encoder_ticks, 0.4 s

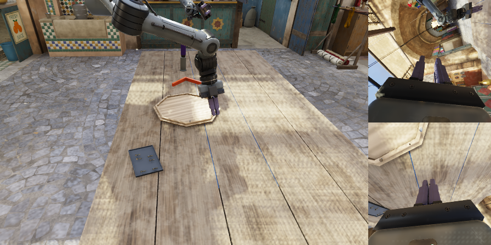R joints 67 53 -92 89 -62 -32 -167, 529 -384 97, 27 -21 -94, 92 33 19, 6. L joints 81 76 -120 117 33 43 130, 426 166 411, 20 -96 21, 61 -5 -79, 27. Torso joints 478. Base. Camera 537 -1257 595, -13 83 -54, 99 16 1
2813,2655,1006,3062,1337,1686,145,6,2973,2910,686,3385,2426,2541,3523,27,478,0,0,2048

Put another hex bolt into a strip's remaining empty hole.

2799,2531,937,3094,1236,1553,250,0,2974,2911,687,3386,2424,2540,3523,27,477,0,0,2048
